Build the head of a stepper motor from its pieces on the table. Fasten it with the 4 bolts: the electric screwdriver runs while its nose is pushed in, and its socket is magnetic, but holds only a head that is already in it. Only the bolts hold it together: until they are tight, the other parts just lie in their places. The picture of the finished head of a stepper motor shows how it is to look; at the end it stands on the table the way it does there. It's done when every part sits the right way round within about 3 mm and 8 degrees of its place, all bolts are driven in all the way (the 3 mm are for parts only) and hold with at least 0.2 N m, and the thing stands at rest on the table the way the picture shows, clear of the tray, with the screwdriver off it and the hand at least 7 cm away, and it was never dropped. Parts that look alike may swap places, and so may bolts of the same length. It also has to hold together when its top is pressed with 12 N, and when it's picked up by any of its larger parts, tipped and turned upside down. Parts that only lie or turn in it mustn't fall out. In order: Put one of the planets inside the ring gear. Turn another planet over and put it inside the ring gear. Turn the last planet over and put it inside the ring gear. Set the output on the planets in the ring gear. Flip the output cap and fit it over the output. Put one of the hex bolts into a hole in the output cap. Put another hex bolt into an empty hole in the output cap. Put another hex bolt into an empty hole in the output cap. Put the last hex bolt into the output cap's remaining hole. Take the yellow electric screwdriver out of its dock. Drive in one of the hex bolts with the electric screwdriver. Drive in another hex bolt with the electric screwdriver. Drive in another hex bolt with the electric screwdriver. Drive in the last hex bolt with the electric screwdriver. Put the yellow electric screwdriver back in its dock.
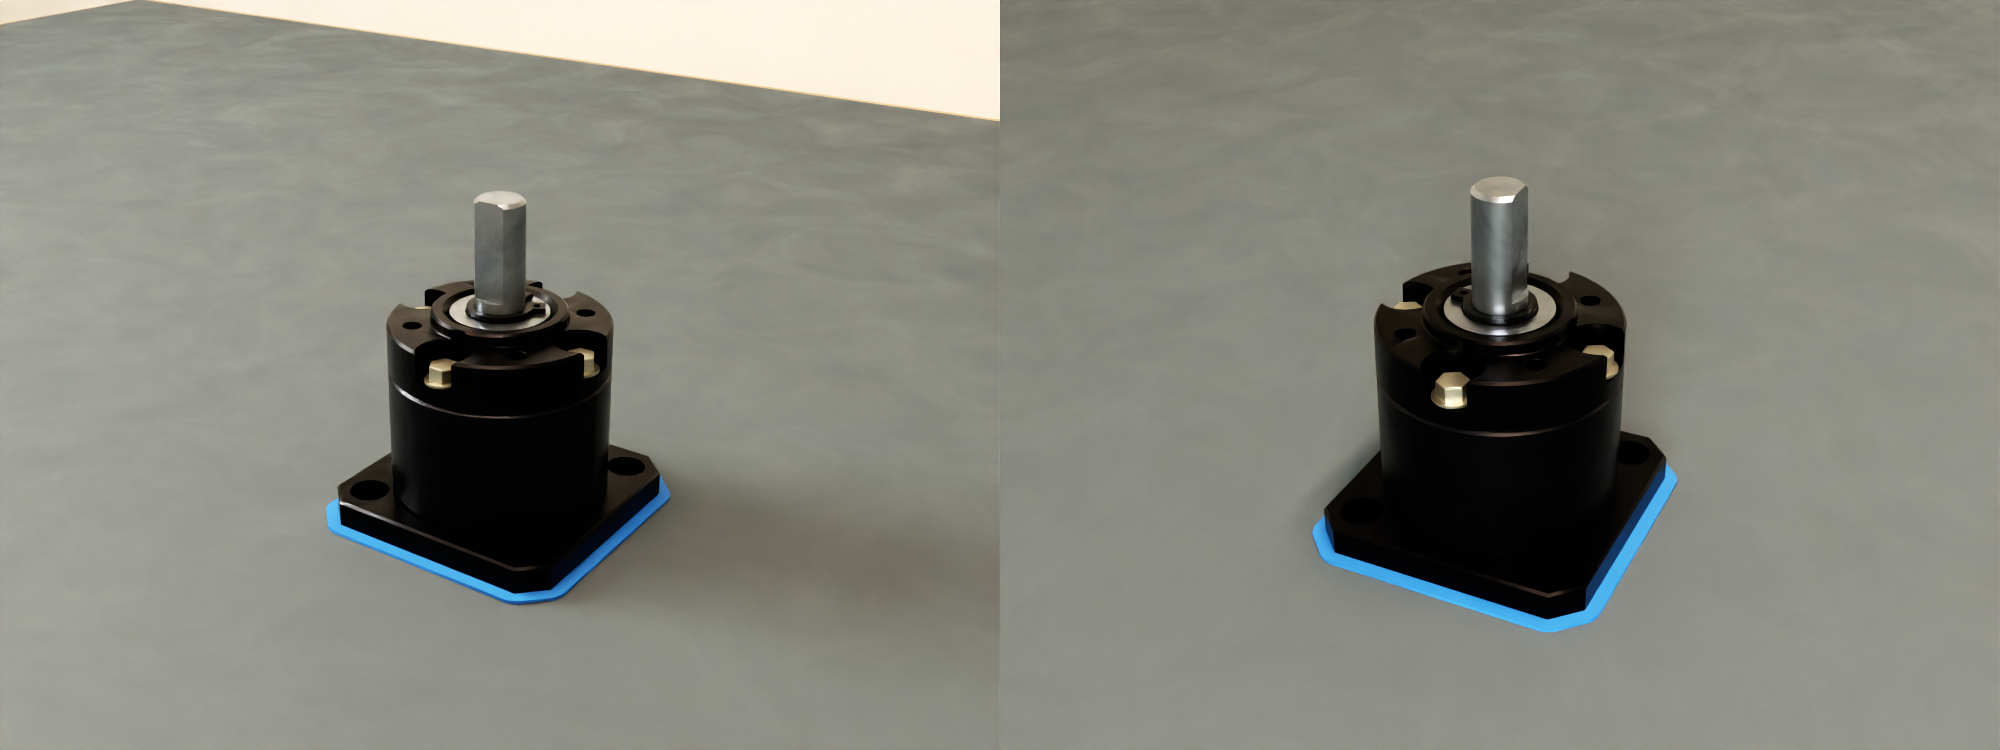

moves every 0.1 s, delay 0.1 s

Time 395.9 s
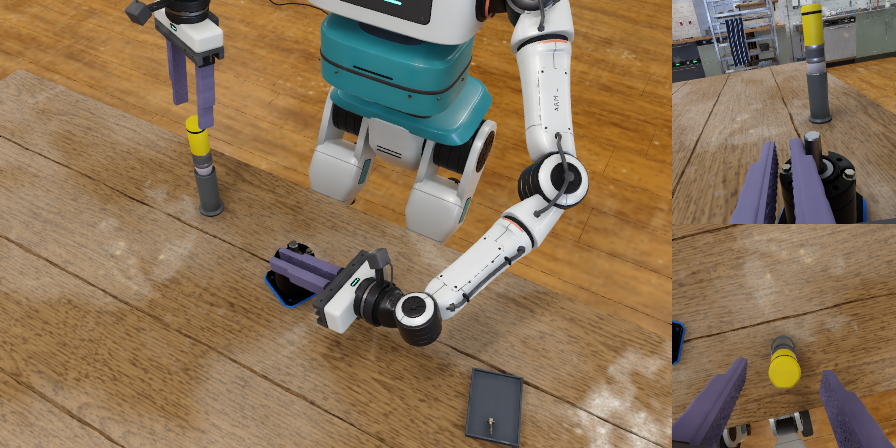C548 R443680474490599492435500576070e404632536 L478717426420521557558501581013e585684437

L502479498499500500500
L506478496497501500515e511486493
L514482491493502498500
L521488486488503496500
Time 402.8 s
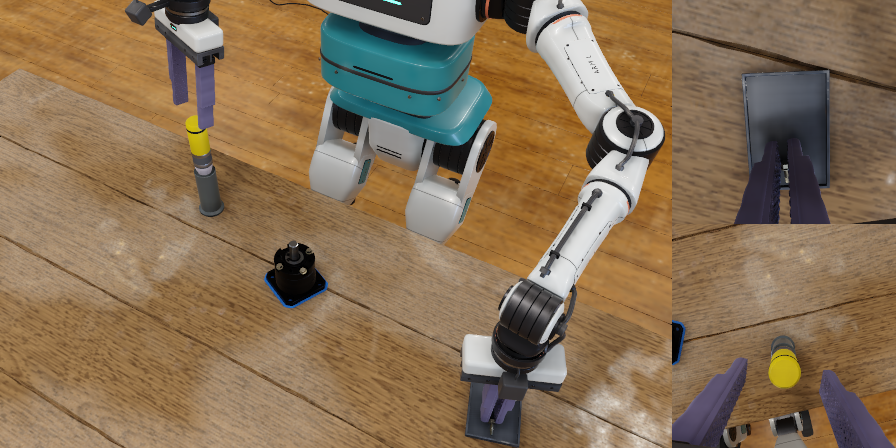C548 R443680474490599492436500576070e404632536 L560737367500600500599500488008e602657429

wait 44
L500498500
L500495501
L500490501
L499484501499502500500
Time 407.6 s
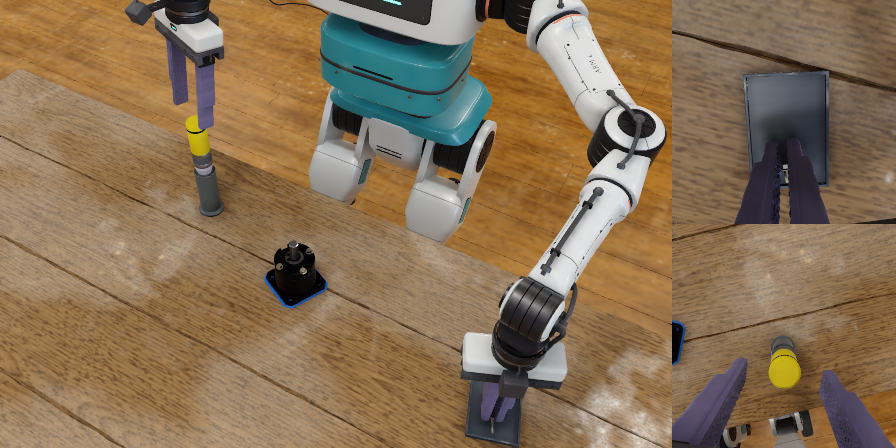C548 R443680474490599492436500576070e404632536 L560735368500600500599500488008e602656429

L496476503498507501500
L493469507497514502500
L487467512494523503500
L480467516492532504500
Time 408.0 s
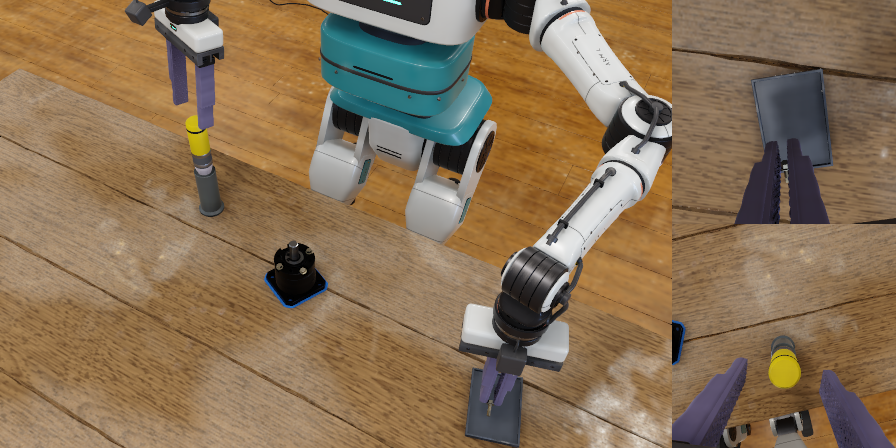C548 R443680474490599492436500576070e404632536 L558724370497600496596502472008e607653430

L473469521490538505500e522489508
L467472526488541504500
L465476530486543503500
L464480531484543502500
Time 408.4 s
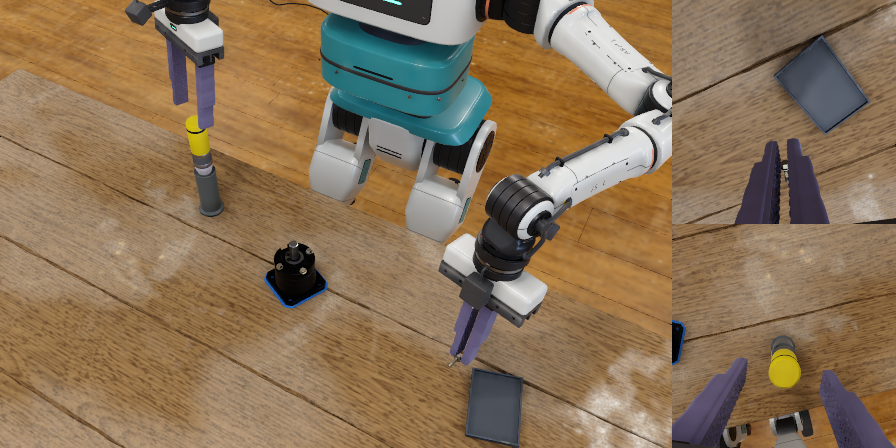C548 R443680474490599492436500576070e404632536 L545711380486598483565497424008e616648433

L464484532483542500500
L462486532481541498500
L462489533479540497500e500497500
L463492534479540496500
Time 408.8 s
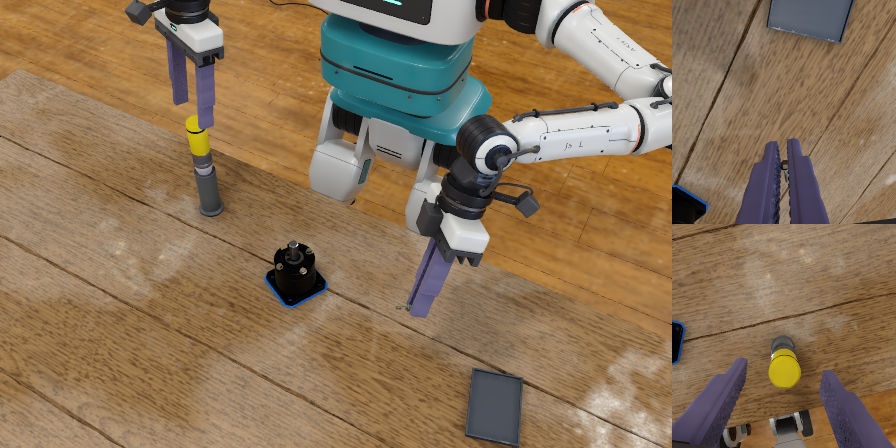C548 R443680474490599492436500576070e404632536 L529704394472591470507470405008e620648435

L464494534477539495500
L464497535476537493500
L464498535474536492500
L463499535473535491500e474501489
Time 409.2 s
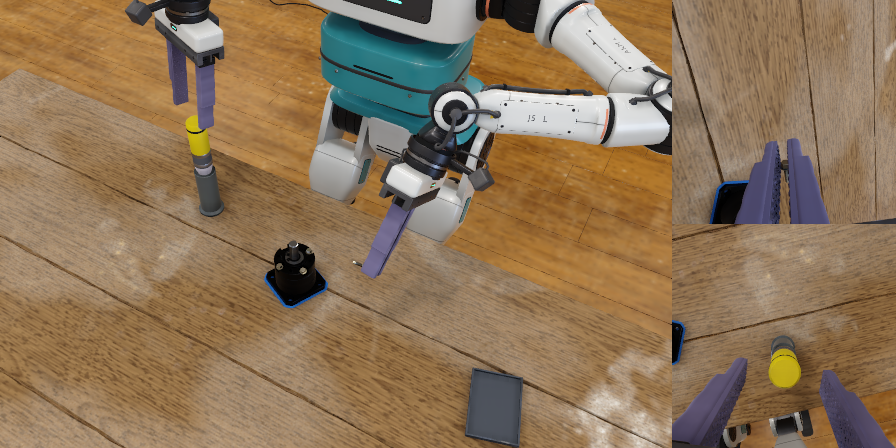C548 R443680474490599492436500576070e404632536 L513702409460582458452442434008e617648434

L462501534472533490500
L463503533470532489500
L464505534469531487500
L464507534468529486500
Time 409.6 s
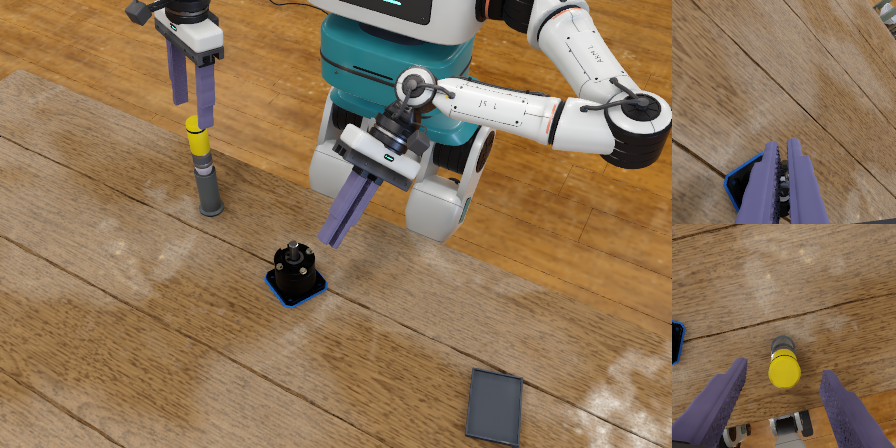C548 R443680474490599492436500576070e404632536 L497703423449568448422438495008e602649428

L465511533467527486500e438504495
Re500498500 L467516532466525485500
L471517529468522485500
L475516526472518487500
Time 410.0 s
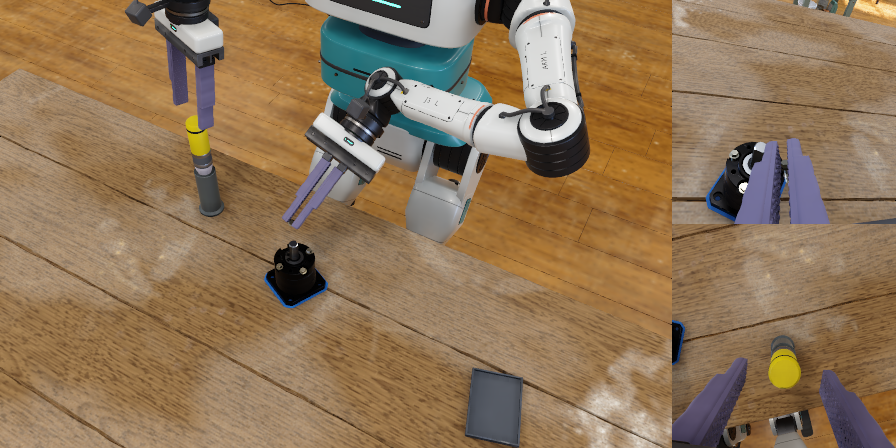C548 R443679474490599492435500576070e404633535 L482708437440553439420470552008e576651426

L483515519478513490500
L489509512486509493500
L495505506493505496500
L498502501
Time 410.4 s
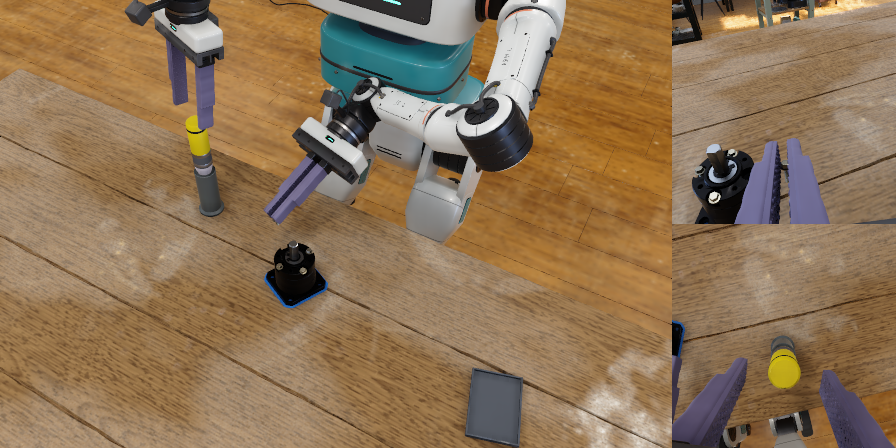C548 R443680474490599492436500576070e404632536 L475713444436543436429499571008e557653430

hold
L500500500500500500500
hold
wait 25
L501501497
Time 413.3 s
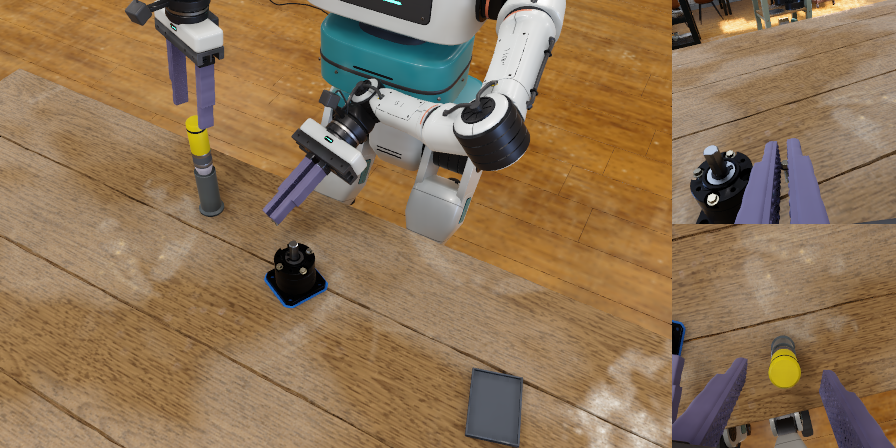C548 R443680474490599492436500576070e404632536 L475713444436543436430501571008e555653430

L503501493
L506501486
L508502480
L509503479
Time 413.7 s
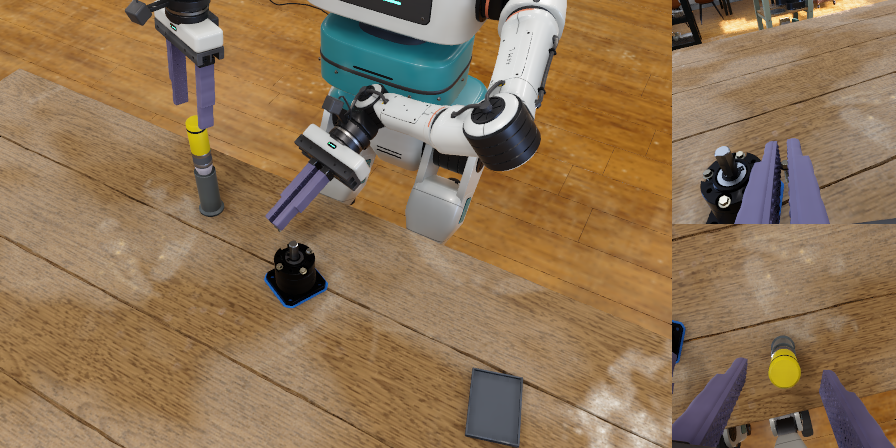C548 R443680474490599492435500576070e404632536 L476714440436543436430501571008e559652429

L507503482
L505505488
L502506494
L500506499
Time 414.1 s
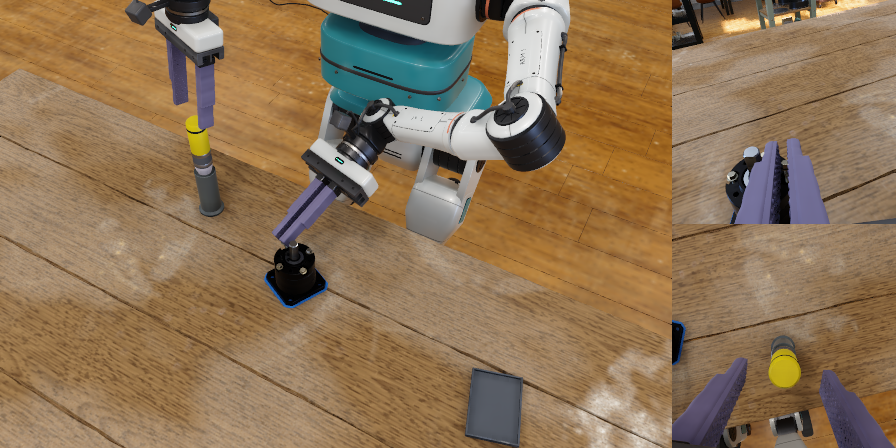C548 R443680474490599492435500576070e404632536 L479716433436543436430501571008e566650427

L499506500
L499505500
L500504499499500500500
L499503499
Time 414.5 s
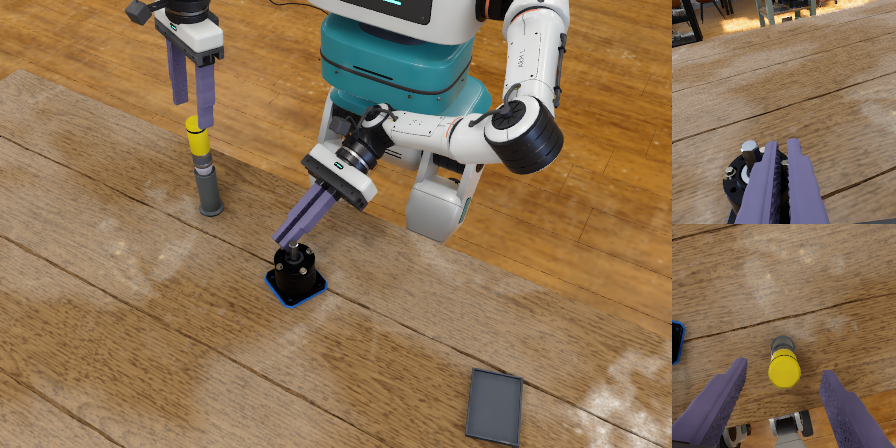C548 R443680474490599492436500576070e404632536 L479718433436543436430501571008e566652427

L498502499499500501500
L498502498499500502500
L498502498498500502500
L499502498497500503500
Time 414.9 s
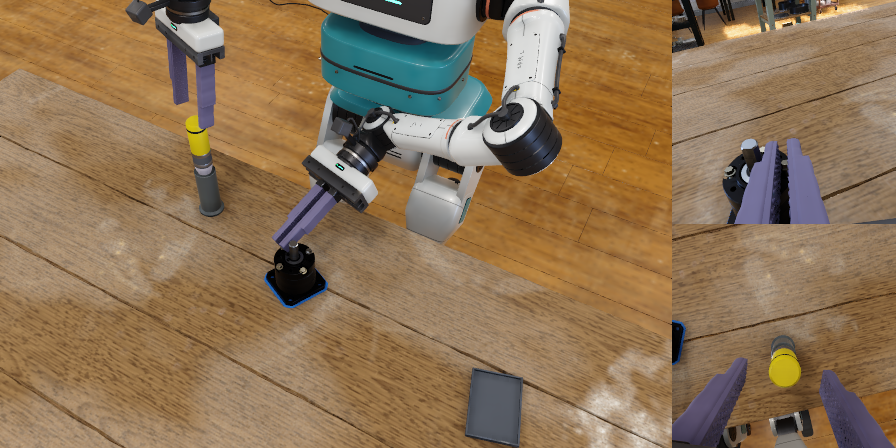C548 R443680474490599492435500576070e404632536 L479718433435540435430501571008e565653428

L499501498497500503500
L499501499498500503500
L499501499498500503500e503511501
L499501499497500503497e506514501
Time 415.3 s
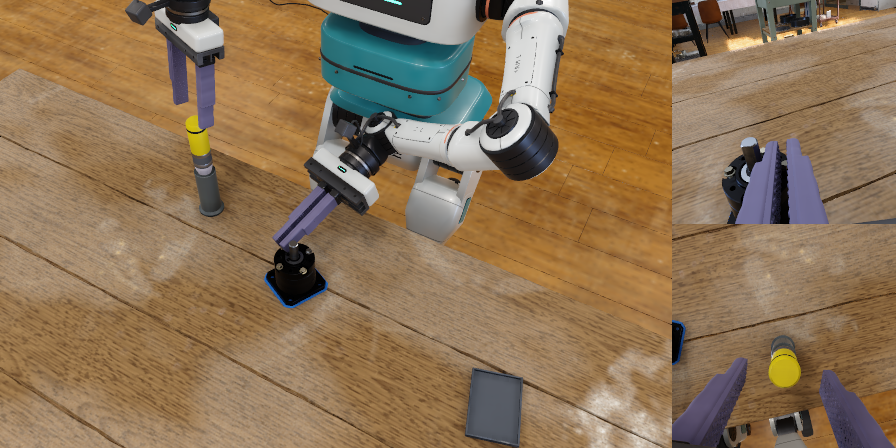C548 R443680474490599492435500576070e404632536 L479718433433535434430501571007e565655428

L500500499497500503500e506514502
L500499499497500503500e506513502
L500499499497500503500
L500499499498500503500e506512502
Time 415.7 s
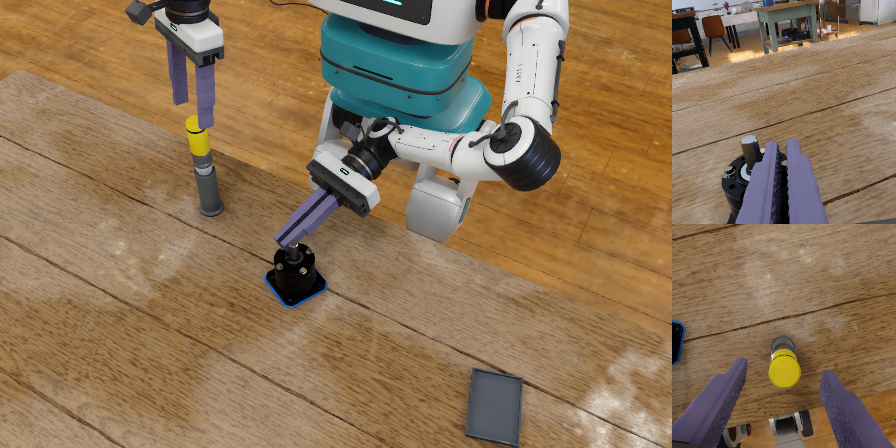C548 R443680474490599492435500576070e404632536 L479718433432529433430501571007e567661429

L500500499497499503500
L501500499497500503500e506513503
L501500500497500503500e508513503
L500500500498500503500
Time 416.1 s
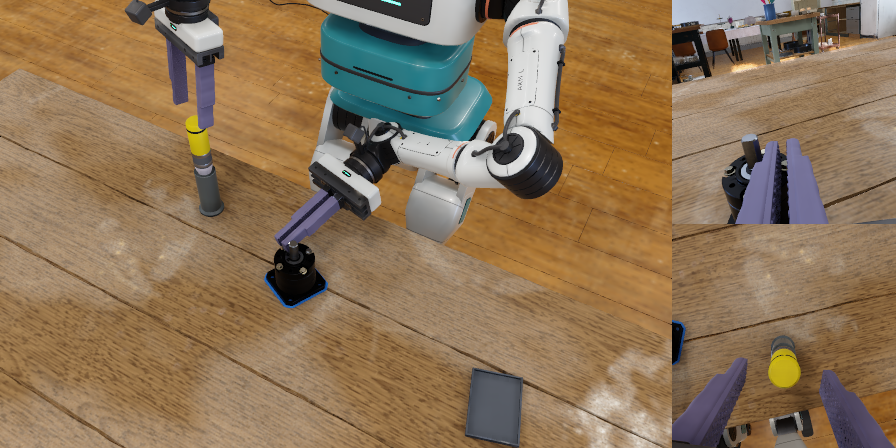C548 R443680474490599492436500576070e404632536 L480718433431523432430501571007e569666430

L500500500498500502500e505510503
hold
hold
hold
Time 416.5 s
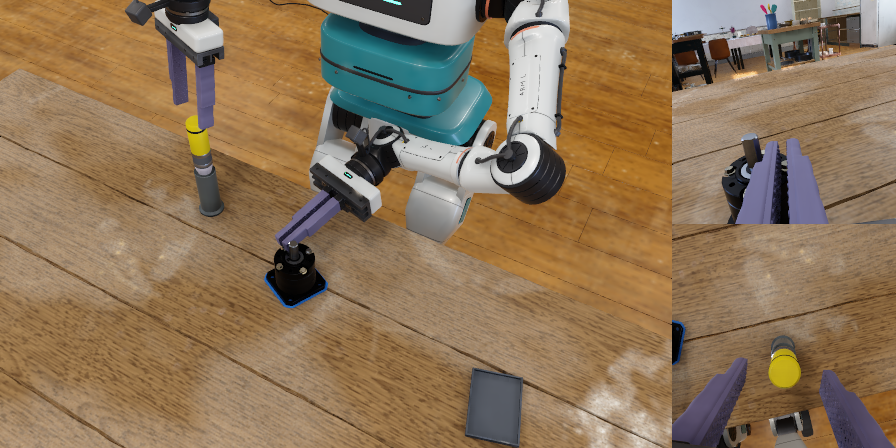C548 R443680474490599492436500576070e404632536 L480718433430520431430501571007e572670431

hold
hold
hold
L500501499
L500502499500500500505
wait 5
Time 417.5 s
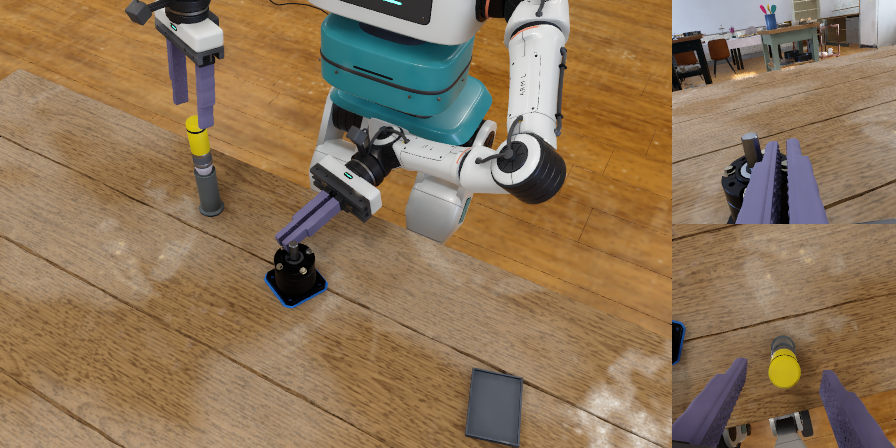C548 R443680474490599492436500576070e404632536 L480718433430520431430501572007e572670431

L500502499500499500500
hold
hold
hold
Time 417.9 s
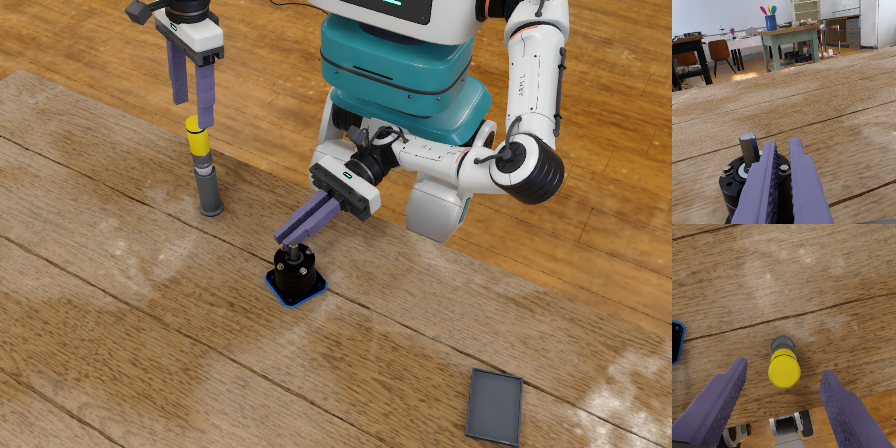C548 R443680474490599492436500576070e404632536 L479718434430519431430501571011e571671431

hold
hold
hold
hold
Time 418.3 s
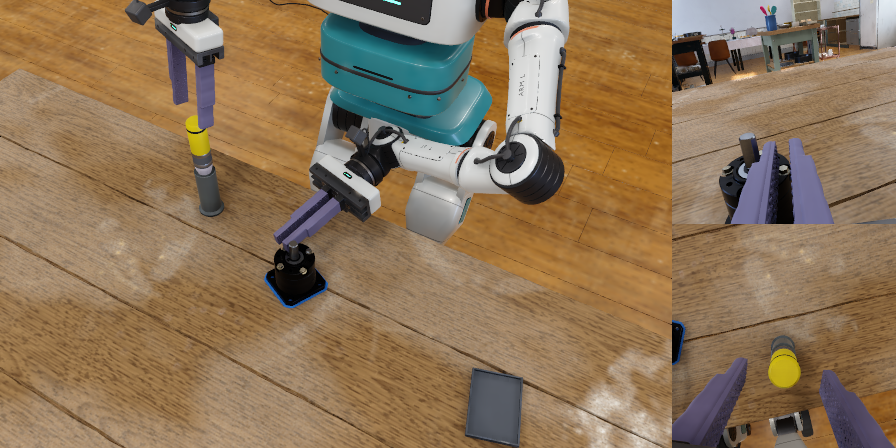C548 R443680474490599492436500576070e404632536 L479718434430519431430501571012e571671431

hold
hold
hold
hold
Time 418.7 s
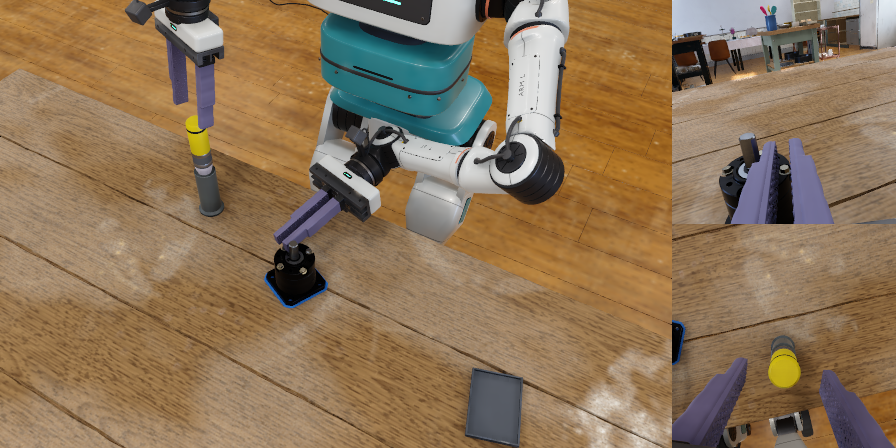C548 R443680474490599492436500576070e404632536 L479718434430519431430501571012e571671431

hold
hold
hold
hold
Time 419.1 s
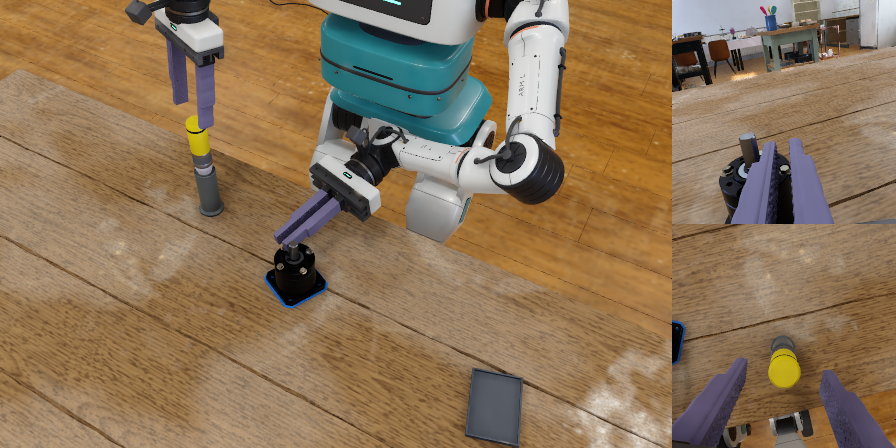C548 R443680474490599492436500576070e404632536 L479718434430519431430501571012e571671431

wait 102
R500500500500500500493
R500503500
R500507499
R500513499500500500504
